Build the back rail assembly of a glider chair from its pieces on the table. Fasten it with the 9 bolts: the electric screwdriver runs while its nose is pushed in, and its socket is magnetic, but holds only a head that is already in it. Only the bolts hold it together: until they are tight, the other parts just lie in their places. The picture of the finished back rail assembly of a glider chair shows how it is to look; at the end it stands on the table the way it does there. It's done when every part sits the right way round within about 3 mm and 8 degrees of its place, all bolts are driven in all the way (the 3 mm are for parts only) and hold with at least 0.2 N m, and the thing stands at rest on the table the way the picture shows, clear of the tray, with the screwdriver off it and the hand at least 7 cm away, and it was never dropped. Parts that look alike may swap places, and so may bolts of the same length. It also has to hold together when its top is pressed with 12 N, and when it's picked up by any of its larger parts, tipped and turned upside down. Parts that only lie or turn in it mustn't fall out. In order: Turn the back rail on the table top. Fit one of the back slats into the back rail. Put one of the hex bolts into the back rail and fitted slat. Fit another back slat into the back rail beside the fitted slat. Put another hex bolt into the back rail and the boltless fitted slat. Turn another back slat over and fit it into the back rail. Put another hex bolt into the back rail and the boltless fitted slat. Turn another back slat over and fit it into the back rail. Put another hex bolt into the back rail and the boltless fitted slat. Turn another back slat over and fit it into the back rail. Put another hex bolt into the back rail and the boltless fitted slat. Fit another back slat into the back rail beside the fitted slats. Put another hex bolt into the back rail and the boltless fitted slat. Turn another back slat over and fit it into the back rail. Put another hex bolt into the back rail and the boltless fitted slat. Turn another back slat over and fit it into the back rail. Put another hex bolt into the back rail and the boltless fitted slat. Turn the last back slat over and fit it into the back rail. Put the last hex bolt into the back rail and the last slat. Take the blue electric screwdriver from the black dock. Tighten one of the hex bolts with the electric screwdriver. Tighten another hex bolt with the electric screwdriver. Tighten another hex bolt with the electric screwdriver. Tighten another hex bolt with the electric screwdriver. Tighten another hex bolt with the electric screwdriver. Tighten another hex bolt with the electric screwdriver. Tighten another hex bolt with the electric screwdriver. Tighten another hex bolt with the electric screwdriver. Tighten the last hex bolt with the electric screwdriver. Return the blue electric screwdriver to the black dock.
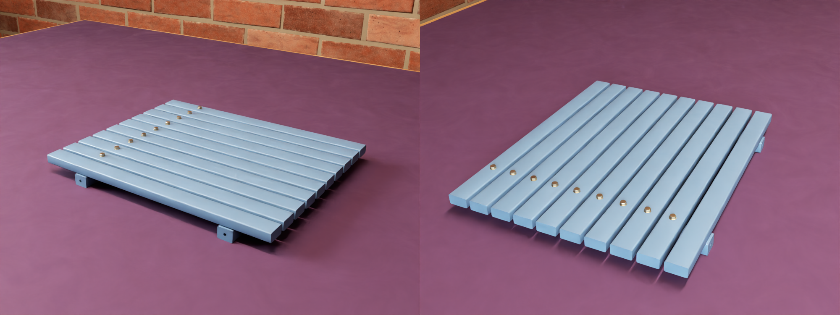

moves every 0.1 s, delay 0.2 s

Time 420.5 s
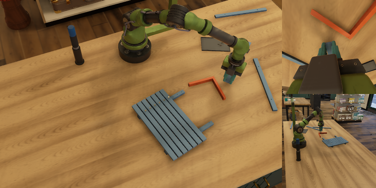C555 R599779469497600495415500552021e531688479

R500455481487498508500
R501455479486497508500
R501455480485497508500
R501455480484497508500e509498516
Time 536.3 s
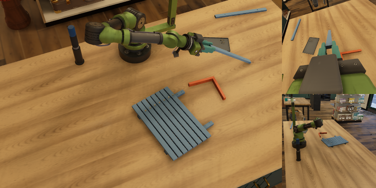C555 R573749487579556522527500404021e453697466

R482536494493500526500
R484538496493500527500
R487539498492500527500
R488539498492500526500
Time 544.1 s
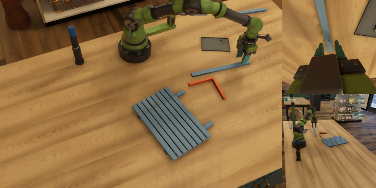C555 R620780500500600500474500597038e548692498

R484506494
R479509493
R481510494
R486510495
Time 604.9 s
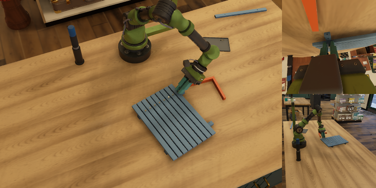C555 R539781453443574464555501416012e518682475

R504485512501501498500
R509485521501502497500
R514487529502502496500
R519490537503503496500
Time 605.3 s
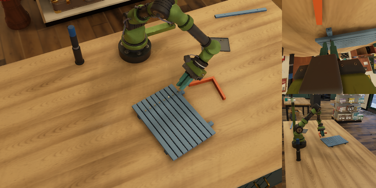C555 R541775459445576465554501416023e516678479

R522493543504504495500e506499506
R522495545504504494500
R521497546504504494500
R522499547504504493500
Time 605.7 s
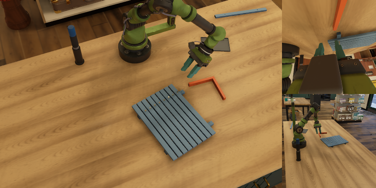C555 R550771477450582472550501413038e519676483

R523501546504504493500
R523501546504504494500e515507503
R522500546503504494500
R523499546503504493500
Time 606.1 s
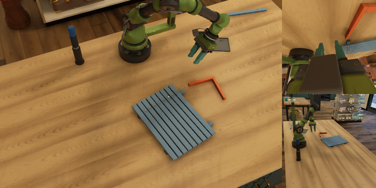C555 R560771498456588480544501410038e525678485

R524499547504504493500
R524499546503504493500e518509509
R522500544503504493500
R522501544503504493500
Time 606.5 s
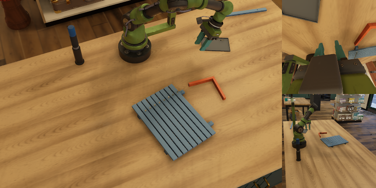C555 R571770519465592486539501408038e533681490

R523501545503504493500
R522501545503504493500
R522501545503503492500
R522501544502503492500e518511519
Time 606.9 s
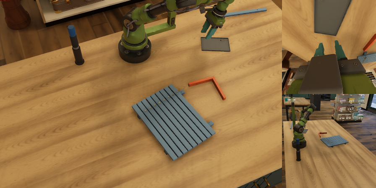C555 R581771539474596491533501406038e542685497

R522501543502504493500
R523501544503504493500
R525502545502504492500
R524503546502504492500
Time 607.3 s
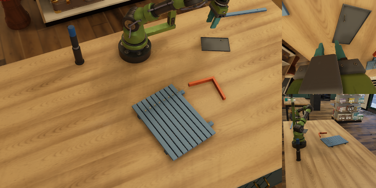C555 R591771559484599496528501404038e549690507

R522503546502504493500e515517529
R521505543502503493500e516523525
R519509538502503493500e515527522
R515512529501503495500e513526516
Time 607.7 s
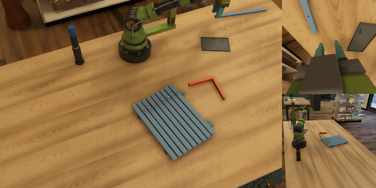C555 R600773579494600499522500402038e556697521

R510514519501502496500e512528509
R506513510e509523502
R503511504
R501506501
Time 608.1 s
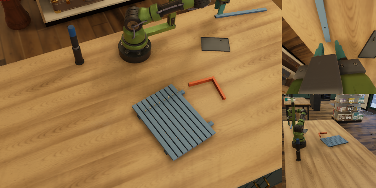C555 R605778589499600500519500402038e562709525

hold
hold
hold
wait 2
R500501500
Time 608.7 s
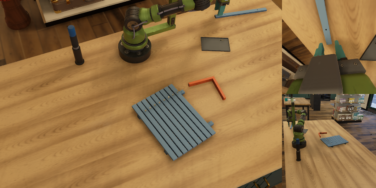C555 R605780589500600501519501402038e562710525

hold
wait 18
R500503500
R500508500e502507500
R500513501
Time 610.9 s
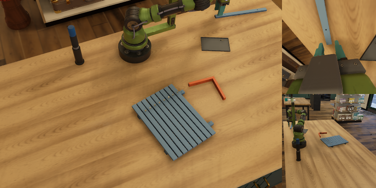C555 R605780589500600501519501402038e562710525

R499516501
R499515501e503511499
R499511500
hold
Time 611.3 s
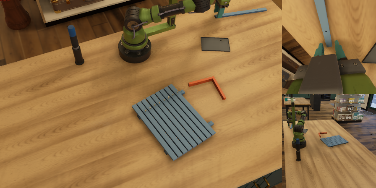C555 R605786589500600500519500402038e563714525

hold
R500500500
R500500500500500500497
hold
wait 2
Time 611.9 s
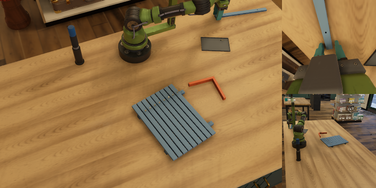C555 R605788589500600501519501402038e564715525

R500500500500500500497
hold
R500500500500500500497
hold
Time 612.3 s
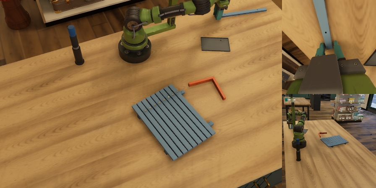C555 R605788589500600501519501402032e564715525

R500500500500500500497
hold
R500500500500500500497
hold
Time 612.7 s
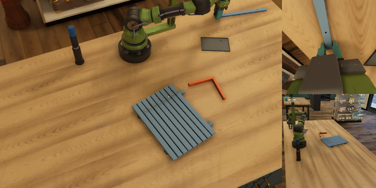C555 R605788589500600501519501402026e564715525

R500500500500500500497
hold
R500500500500500500497
hold
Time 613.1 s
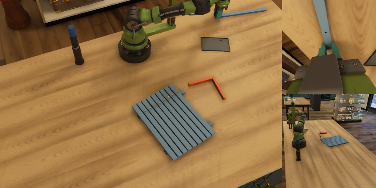C555 R605788589500600501519501402021e564715525

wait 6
R500497499
R499492497499501501500
R496482490499502502500
R492474483499502504500
R487468474499503506500
R483464468499504507500e489478472
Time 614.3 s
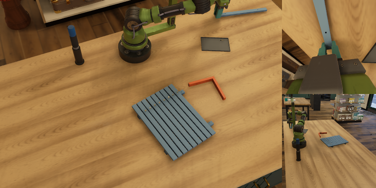C555 R603783586497600499517500401021e562710522

R481464465499505508500
R480465464499507509500
R479466463499509510500
R478467461500511510500
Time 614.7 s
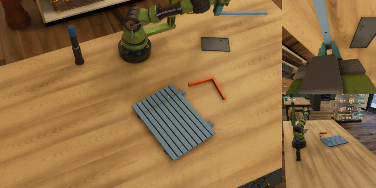C555 R596767572486599499510500401021e556700509

R477469460500513510500e479483469
R477470461500515510500
R477471460501517510500
R477473459502518510500
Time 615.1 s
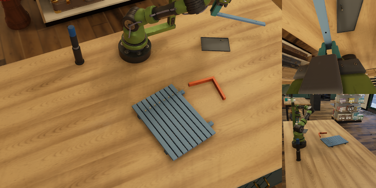C555 R586753554471596503492501400021e547692496

R478474459502519510500e469490469
R479474459503521509500
R479474460504523509500
R479474461505524509500
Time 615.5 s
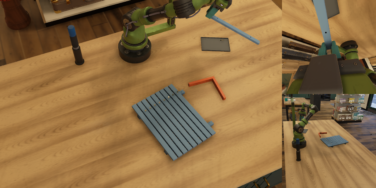C555 R576741536460590516464501407021e532686482

R478475461505524508500e459494476
R478476461506525508500
R479478462507526507500
R481480462507526506500
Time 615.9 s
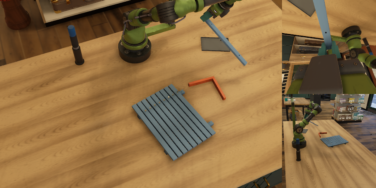C555 R566730519459583538433501426021e514683472

R481481462508526506500e455500488
R480481462508527505500
R480482462508527503500
R481483462508526502500e456502499
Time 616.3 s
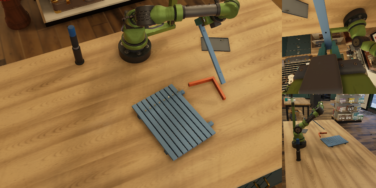C555 R558721502473573562409501459021e493682467

R482484462509526502500
R482485463509527501500
R482486464508527499500
R482487465508526498500e464502510
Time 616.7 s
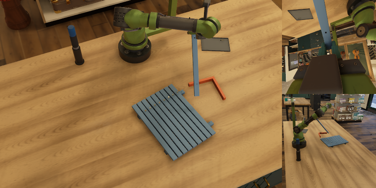C555 R549713485500563578400500500021e474683468

R482489465508526498500
R482490466508526497500
R486493473506520498500
R491497483504512499500e499485518
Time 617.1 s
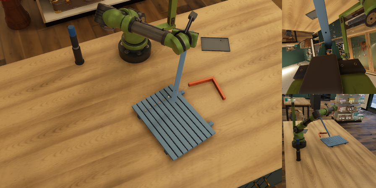C555 R541708469535552578409501541021e459683474

R494497487502509499500e519466530
R494495487502510498500e520470528
R494495486502510498500e513482518
R491495481503514497500e511486516
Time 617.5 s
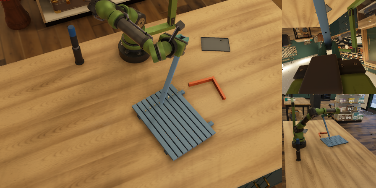C555 R537705461552546572419500559021e462673484

R486492471504521495500e511486517
R481492463505525494500e511488515
R479493461505526493500e511491511
R480494461505527492500e510493508
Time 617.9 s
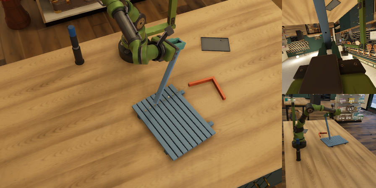C555 R532703450573538557438500578021e467667491

R480495459504527491500e510496504
R480497457503526491500e510498500
R479499456502526490500
R478500456501526490500
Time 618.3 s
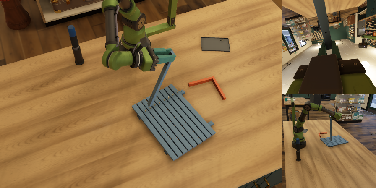C555 R522700432594524525474500597021e471666492

R476500455500526490500
R476501454499525489500
R477502452499524489500
R477505452498522489500
